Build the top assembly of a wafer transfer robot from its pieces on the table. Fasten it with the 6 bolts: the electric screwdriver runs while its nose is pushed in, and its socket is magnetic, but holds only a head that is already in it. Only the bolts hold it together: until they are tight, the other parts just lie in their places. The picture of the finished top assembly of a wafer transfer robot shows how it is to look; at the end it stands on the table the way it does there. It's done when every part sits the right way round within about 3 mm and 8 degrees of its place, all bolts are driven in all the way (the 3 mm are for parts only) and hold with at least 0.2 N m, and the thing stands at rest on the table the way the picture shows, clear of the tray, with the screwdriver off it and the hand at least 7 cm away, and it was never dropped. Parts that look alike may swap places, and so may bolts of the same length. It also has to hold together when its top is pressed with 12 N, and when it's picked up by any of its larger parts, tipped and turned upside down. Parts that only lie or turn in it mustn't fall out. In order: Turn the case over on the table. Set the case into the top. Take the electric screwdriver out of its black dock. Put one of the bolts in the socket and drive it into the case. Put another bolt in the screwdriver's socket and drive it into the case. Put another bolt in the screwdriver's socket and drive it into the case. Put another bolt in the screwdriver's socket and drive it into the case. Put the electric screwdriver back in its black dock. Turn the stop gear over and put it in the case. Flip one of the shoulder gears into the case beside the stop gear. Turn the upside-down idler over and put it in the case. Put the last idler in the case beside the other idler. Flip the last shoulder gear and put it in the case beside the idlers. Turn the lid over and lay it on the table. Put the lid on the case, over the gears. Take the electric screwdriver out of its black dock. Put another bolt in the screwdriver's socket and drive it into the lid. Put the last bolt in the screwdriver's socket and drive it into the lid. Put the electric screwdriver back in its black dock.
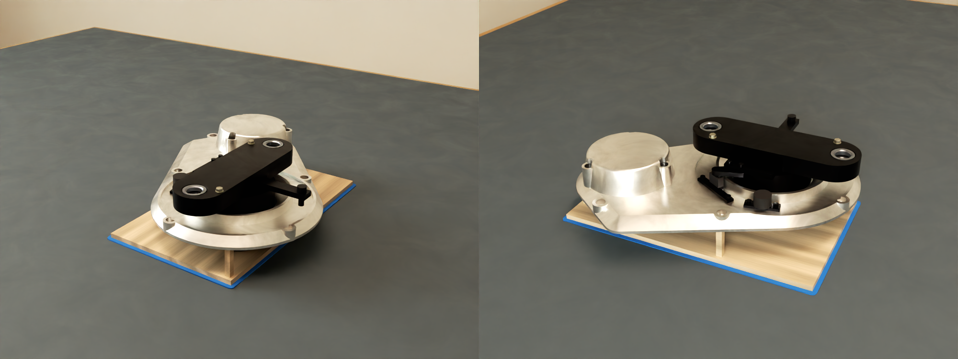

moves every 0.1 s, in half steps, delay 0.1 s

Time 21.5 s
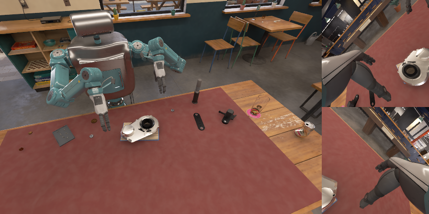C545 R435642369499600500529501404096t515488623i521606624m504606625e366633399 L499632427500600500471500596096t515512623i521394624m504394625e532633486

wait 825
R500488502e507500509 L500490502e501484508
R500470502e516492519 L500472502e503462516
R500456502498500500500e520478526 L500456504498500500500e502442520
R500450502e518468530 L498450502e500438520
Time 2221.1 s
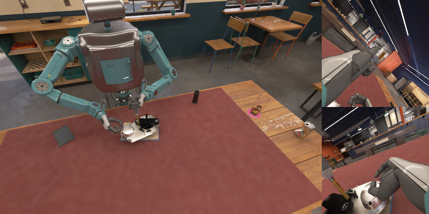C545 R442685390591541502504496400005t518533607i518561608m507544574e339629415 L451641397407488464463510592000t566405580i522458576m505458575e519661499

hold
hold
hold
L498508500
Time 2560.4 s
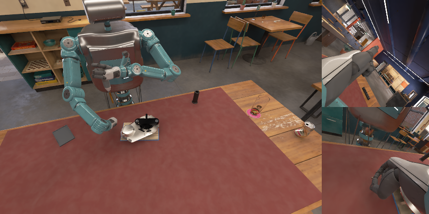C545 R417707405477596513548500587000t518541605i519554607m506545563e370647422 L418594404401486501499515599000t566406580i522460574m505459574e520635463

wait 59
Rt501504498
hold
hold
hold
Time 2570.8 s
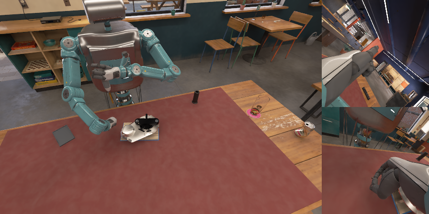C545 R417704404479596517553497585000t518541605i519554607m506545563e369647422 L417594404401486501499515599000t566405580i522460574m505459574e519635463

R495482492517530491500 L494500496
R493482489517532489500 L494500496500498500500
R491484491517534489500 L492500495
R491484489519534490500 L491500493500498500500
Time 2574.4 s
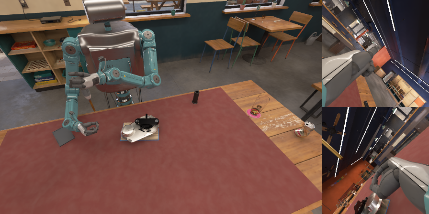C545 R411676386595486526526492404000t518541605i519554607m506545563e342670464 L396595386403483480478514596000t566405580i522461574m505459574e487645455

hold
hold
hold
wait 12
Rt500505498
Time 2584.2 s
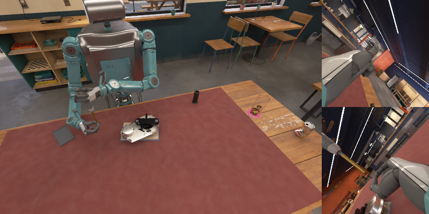C545 R412676386597484515514495401000t518541606i519554607m506545563e344672470 L395615382405484472469516594000t566405580i522461574m505459574e484653462

hold
hold
hold
hold
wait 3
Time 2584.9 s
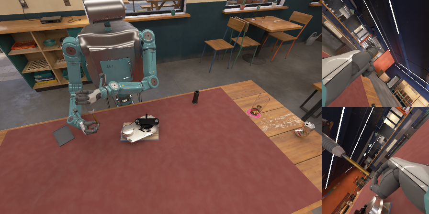C545 R412676386598483514513495401000t518541606i519554607m506545563e344672471 L395618382406484471469516594000t566405580i522461574m505459574e483654463

hold
hold
hold
hold
hold
hold
hold
hold
hold
hold
hold
hold
hold
hold
hold
hold
hold
hold
Rt500505497
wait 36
Ri501496498
hold
hold
hold
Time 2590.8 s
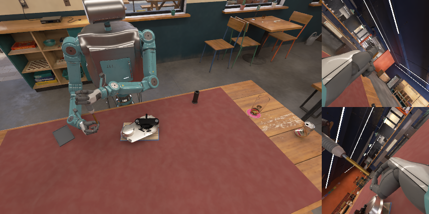C545 R412676386598483514513495401000t518541606i519554607m506545563e344672471 L395618382406484471469516594000t566405580i522461574m505459574e483654463

hold
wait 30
R498498500
R498490502
R498486502
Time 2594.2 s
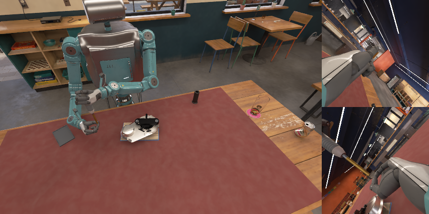C545 R412675386598483514513495401000t518541606i519554607m506545563e344672471 L395618382406484471469516594000t566405580i522461574m505459574e483654463

R498488502
hold
hold
hold
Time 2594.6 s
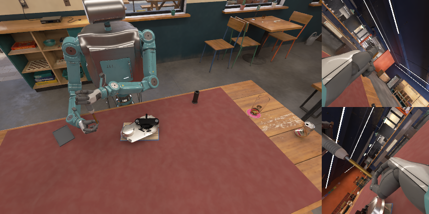C545 R412673386598484514513495401000t518541606i519554607m506545563e343672471 L395618382406484471469516594000t566405580i522461574m505459574e483654463

hold
hold
hold
hold
hold
hold
hold
hold
hold
hold
hold
hold
hold
hold
hold
hold
hold
hold
hold
Rt501505497
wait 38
R498500498
hold
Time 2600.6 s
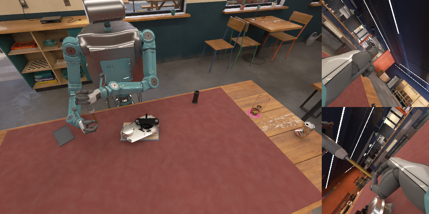C545 R412673386598483514513495401000t518541606i519554607m506545563e343672471 L395618382406484471469516594000t566405580i522461574m505459574e483654463

R498500498
hold
hold
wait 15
Ri500497499
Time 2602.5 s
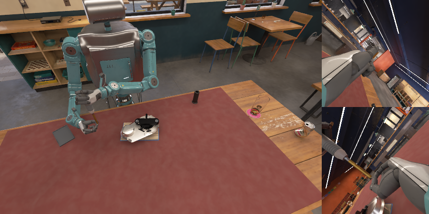C545 R411673386598483514513495401000t518541606i519554607m506545563e343672471 L395618382406484471469516594000t566405580i522461574m505459574e483654463

hold
hold
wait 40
R500500502
R498500502
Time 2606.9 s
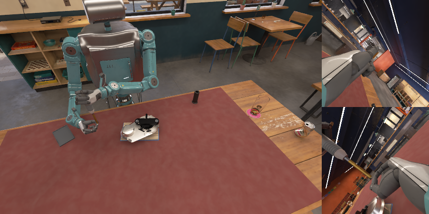C545 R411673386598483514513495401000t518541606i519554607m506545563e343672471 L395618382406484471469516594000t566405580i522461574m505459574e483654463

R498500502
hold
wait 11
Ri501496498
hold
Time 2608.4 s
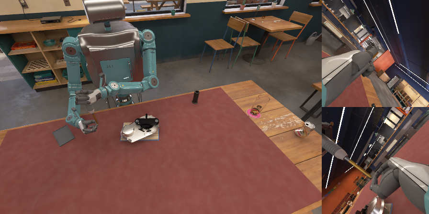C545 R411673386598483514513495401000t518541606i519554607m506545563e343672471 L395618382406484471469516594000t566405580i522461574m505459574e483654463

hold
hold
hold
hold
hold
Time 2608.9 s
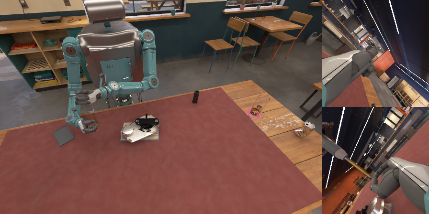C545 R411673386598483514513495401000t518541606i519554607m506545563e343672471 L395618382406484471469516594000t566405580i522461574m505459574e483654463

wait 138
Rt501505497
hold
hold
R502498500
hold
R500496500
hold
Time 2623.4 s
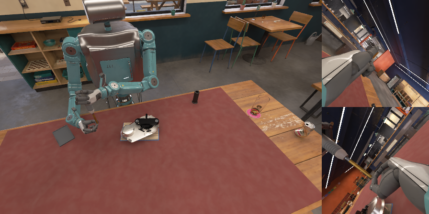C545 R411673386598483514513495401000t518541606i519554607m506545563e343672471 L395618382406484471469516594000t566405580i522461574m505459574e483654463

R500498502
R500498500500496500500
R502498500500490500500
R500500500500490500500
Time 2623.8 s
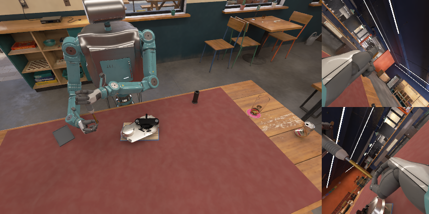C545 R411673386597483516515495401000t518541606i519554607m506545563e343672471 L395617382406484471469516594000t566405580i522461574m505459574e483654463

R500500500500494500500
R500498500500500500500
R498498502500508500500
R498500502500514500500
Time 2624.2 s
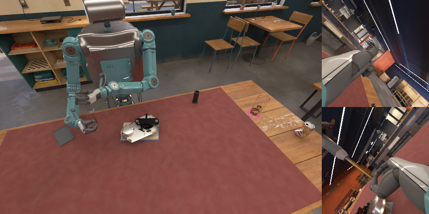C545 R411673386597483518518495402000t518541606i519554607m506545563e342671469 L395617382406484471469516594000t566405580i522461574m505459574e483654463

R500500502500518500500
R500500500500514500500
hold
R500502500500498500500
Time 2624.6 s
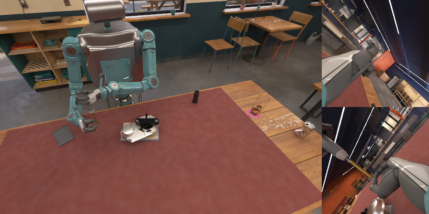C545 R411672386598483508507495400000t519541606i519554607m506545563e344672474 L395618382406483471469516594000t566405580i522461574m505459574e483654463

R500502502500492500500
R500500502500490500500
R500500500
hold
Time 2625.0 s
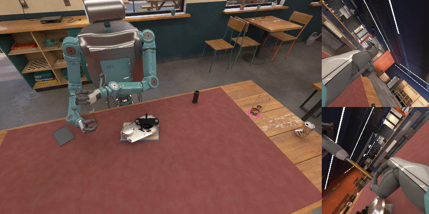C545 R411673386598483513512495401000t519541606i519554607m506545563e343672472 L395618382406483471469516594000t566405580i522461574m505459574e483654463

R500500500500498500500
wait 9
R500500500
R500498500
hold
R500498500
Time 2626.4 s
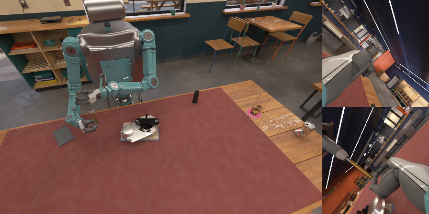C545 R411672386598483514513495401000t519541606i519554607m506545563e343672471 L395617382406483471469516594000t566405580i522461574m505459574e483654463

hold
hold
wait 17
R500500500500490500500
R502500498500476500500
